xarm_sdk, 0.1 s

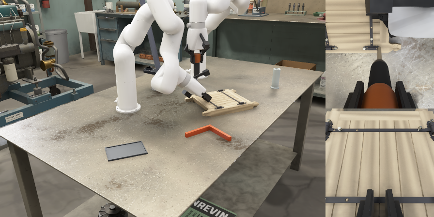R 374 -96 58, 38 65 -66, 86 -51 0, 14. L 287 -48 230, 0 -1 -100, -51 -86 1, 37. Camera 1088 -1303 596, -58 71 -39, 78 62 -3
right.set_servo_cartesian([374.1, -96.3, 58.2, -179.8, -48.9, 59.0])
right.set_gripper_position(134)
left.set_servo_cartesian([287.2, -47.6, 230.5, 179.7, -0.3, -30.9])
left.set_gripper_position(353)

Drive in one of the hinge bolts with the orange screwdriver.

right.set_servo_cartesian([373.4, -96.8, 53.3, -179.6, -48.2, 58.9])
right.set_gripper_position(136)
left.set_servo_cartesian([287.3, -46.6, 225.5, 179.5, -0.3, -30.9])
left.set_gripper_position(0)
